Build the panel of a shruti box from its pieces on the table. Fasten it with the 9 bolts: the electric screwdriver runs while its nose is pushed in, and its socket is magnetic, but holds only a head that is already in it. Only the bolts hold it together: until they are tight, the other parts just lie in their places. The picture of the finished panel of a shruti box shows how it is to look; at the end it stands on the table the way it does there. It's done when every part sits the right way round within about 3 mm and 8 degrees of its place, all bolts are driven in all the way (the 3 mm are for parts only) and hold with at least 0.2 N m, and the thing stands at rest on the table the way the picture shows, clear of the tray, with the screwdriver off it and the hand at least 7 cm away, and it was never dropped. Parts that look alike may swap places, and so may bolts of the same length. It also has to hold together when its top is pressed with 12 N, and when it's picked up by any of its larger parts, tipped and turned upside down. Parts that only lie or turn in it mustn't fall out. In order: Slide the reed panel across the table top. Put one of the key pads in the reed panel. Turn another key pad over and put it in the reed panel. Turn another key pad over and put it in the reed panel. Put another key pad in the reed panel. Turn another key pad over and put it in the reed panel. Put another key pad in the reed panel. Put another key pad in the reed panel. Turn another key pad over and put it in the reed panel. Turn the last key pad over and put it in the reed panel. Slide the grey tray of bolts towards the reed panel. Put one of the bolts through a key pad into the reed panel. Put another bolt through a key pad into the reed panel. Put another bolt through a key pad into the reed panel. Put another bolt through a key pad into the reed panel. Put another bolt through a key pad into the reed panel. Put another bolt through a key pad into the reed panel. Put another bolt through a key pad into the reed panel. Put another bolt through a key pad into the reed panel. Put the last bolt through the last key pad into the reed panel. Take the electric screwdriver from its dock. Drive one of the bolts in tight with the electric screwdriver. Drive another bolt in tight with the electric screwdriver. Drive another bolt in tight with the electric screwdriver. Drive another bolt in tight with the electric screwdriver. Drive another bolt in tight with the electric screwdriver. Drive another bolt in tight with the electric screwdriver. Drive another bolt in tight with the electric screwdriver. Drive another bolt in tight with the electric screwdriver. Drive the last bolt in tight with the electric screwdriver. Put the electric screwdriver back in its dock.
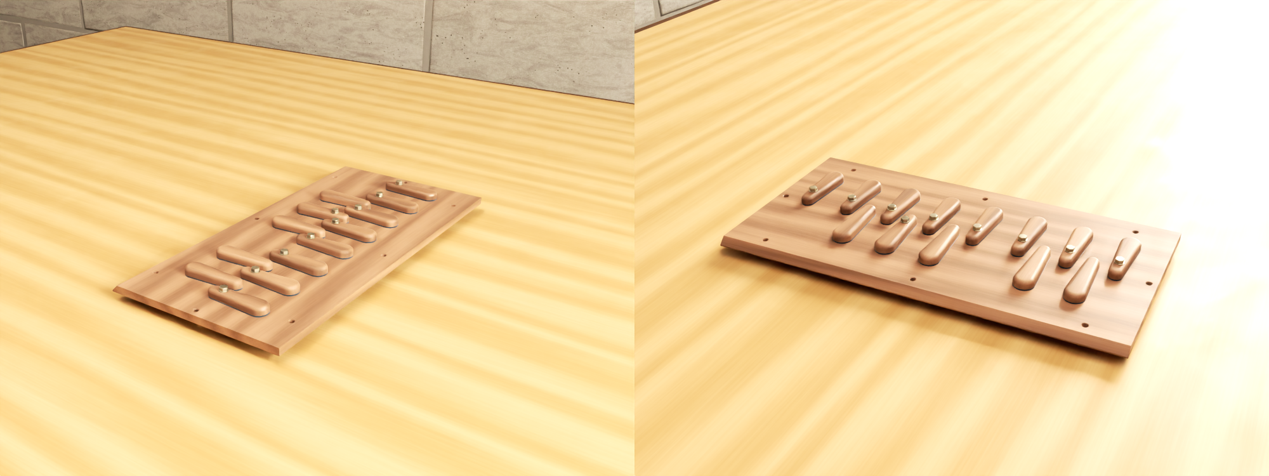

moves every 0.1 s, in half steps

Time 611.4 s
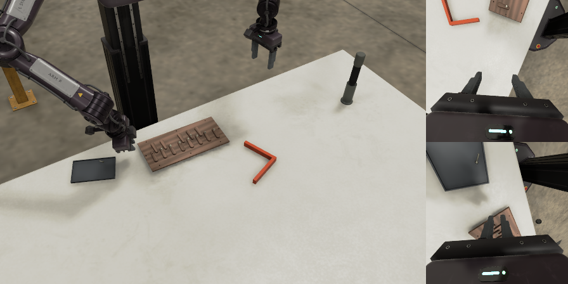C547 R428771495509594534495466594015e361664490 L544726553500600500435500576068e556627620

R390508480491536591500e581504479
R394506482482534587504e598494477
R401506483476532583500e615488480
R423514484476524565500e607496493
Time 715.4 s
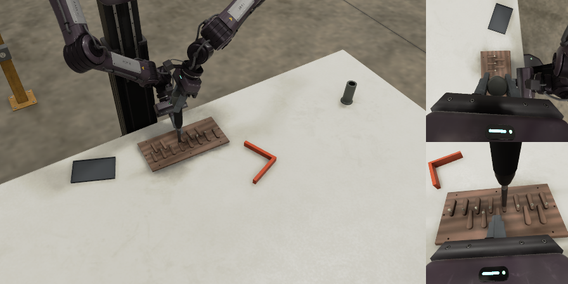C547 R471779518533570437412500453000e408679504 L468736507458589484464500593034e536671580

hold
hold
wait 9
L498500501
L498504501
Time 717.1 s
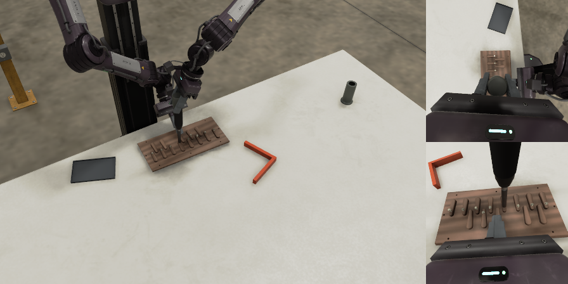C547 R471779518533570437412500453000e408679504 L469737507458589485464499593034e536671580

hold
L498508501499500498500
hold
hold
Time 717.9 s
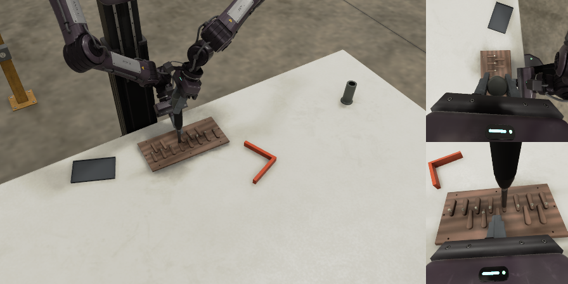C547 R471779518533570437412500453000e408679504 L468737507458589485464499593034e535671580

hold
L498508501
hold
hold
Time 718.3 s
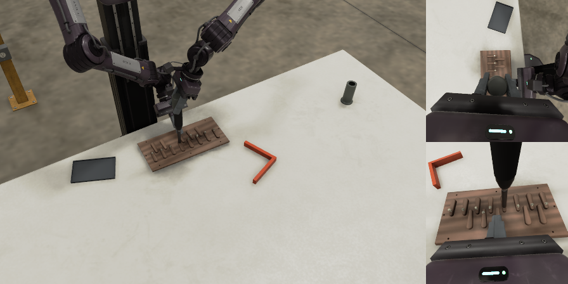C547 R471779518533570437412500453000e408679504 L468738507458590485464499593034e535671580

hold
Le490516507
hold
hold
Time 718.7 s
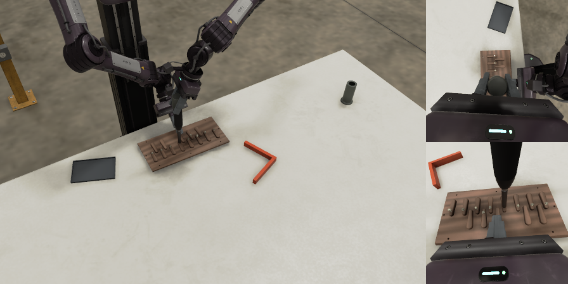C547 R471779518533570437412500453000e408679504 L468738507458590485464499593034e534673581

L501508502
hold
hold
L499510503
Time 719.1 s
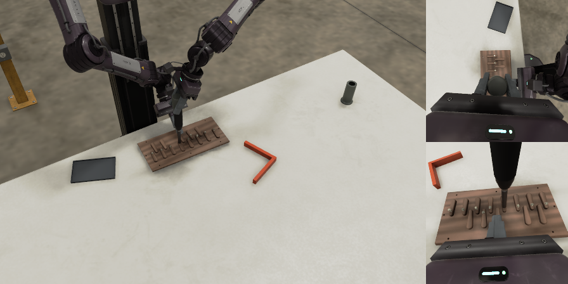C547 R471779518533570437412500453000e408679504 L468738507458589485464499593034e534673581

hold
hold
hold
hold
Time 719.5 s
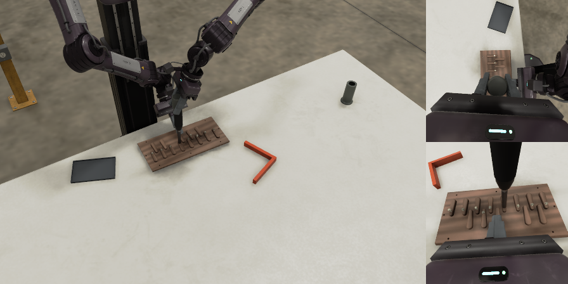C547 R471779518533570437412500453000e408679504 L468738507458589485464499593034e534673581

L500510500
hold
hold
L499508503
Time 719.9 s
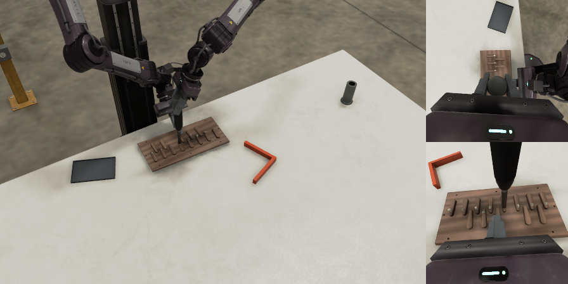C547 R471779518533570437412500453000e408679504 L468738507458590485464499593034e534673581

hold
hold
hold
hold
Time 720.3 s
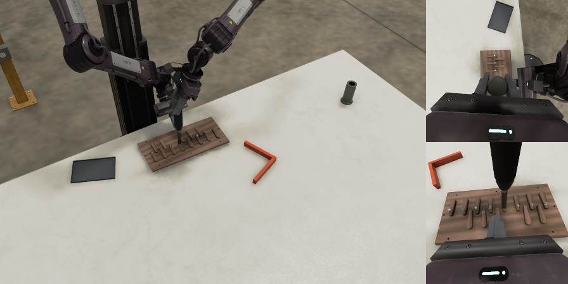C547 R471779518533570437412500453000e408679504 L468738507458590485464499593034e534673581

L501510502
hold
hold
hold
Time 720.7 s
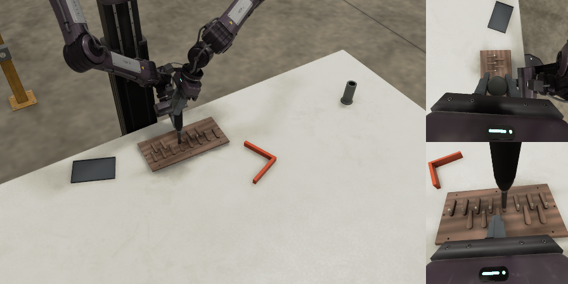C547 R471779518533570437412500453000e408679504 L468739507458589484464499593034e534673581

hold
hold
hold
hold
hold
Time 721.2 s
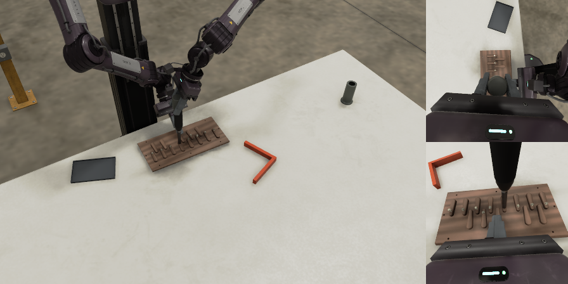C547 R471779518533570437412500453000e408679504 L468739507458589485464499593034e534673581

L498510501
hold
hold
L501510502
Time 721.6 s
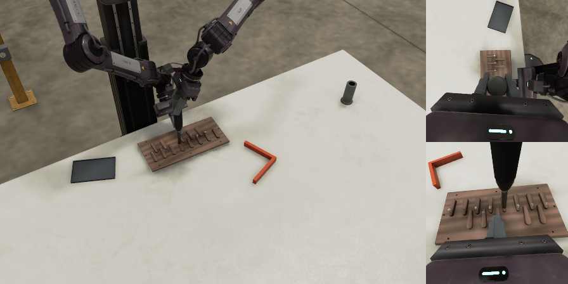C547 R471779518533570437412500453000e408679504 L468739507458590485464499593034e534673581

hold
Le485524510
hold
L501508502
